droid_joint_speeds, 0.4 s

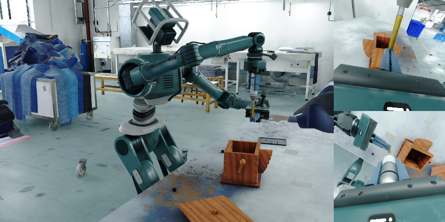R joints 111 2 -94 54 -71 99 4, 531 9 351, 0 0 -100, 76 -65 0, 32. L joints 42 29 -43 81 -56 55 -77, 530 19 202, 9 -99 -10, -100 -9 0, 3. Torso joints 377. Base. Camera 1020 -1482 623, -52 82 -24, 85 53 -2

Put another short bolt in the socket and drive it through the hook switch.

[0.02, -0.02, 0.01, -0.04, 0.01, 0.02, -0.02, 1.00, 0.00, 0.00, 0.00, 0.00, 0.00, 0.00, 0.00, 0.96, 0.000, 0.000, 0.000, 0.000]
